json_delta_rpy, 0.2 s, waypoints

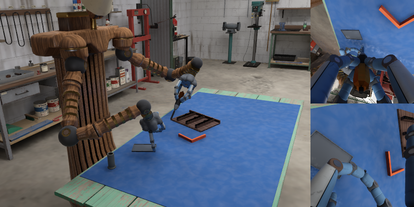R 515 -66 114, -11 60 -79, 94 32 11, 0, tips 0 -7 162, 131 0 170, 0 8 162, -119 0 176. L 574 158 268, -12 -69 -71, 44 61 -66, 24, tips 0 21 179, 21 0 178, 0 -23 179, -21 -1 178. Base. Camera 1338 -1448 866, -48 81 -33, 87 50 -3

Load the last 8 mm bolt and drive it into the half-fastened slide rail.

{"right": {"position": {"x": 5.8, "y": 0.8, "z": 0.7}, "rotation": {"roll": 0.4, "pitch": 6.5, "yaw": -7.5}, "thumb": {"thumb_x": 0.0, "thumb_y": 2.8, "thumb_z": -1.4}, "index": {"index_x": 0.0, "index_y": -0.1, "index_z": -0.6}, "middle": {"middle_x": 0.0, "middle_y": -4.7, "middle_z": -3.6}, "ring": {"ring_x": 0.1, "ring_y": 0.0, "ring_z": 0.1}}, "left": {"position": {"x": -13.4, "y": -37.4, "z": -8.5}, "rotation": {"roll": -7.1, "pitch": -6.4, "yaw": -6.6}, "grip": 0.05, "thumb": {"thumb_x": 3.0, "thumb_y": -27.0, "thumb_z": -17.0}, "index": {"index_x": -30.0, "index_y": 1.6, "index_z": -19.0}, "middle": {"middle_x": 0.4, "middle_y": 38.9, "middle_z": -27.0}, "ring": {"ring_x": 27.0, "ring_y": 0.0, "ring_z": -17.0}}, "base": {"forward": 0.0, "left": 0.1, "turn_left": 0.0}}
